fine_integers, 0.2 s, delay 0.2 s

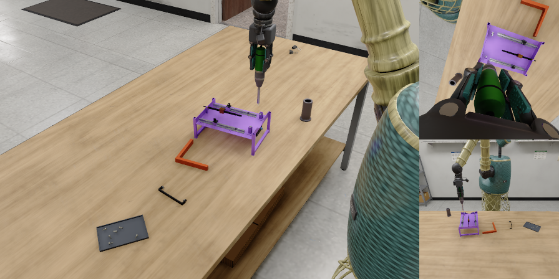R 445 -639 311, 1 -1 -100, 95 -32 1, 35. Base. Camera 414 646 946, 14 -78 -61, -99 -15 -3
44520,-63913,31149,25465,18180,22,3494,0,0,0

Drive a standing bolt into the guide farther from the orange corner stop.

49306,-65882,36690,25453,18166,6,22,-5,3,-1
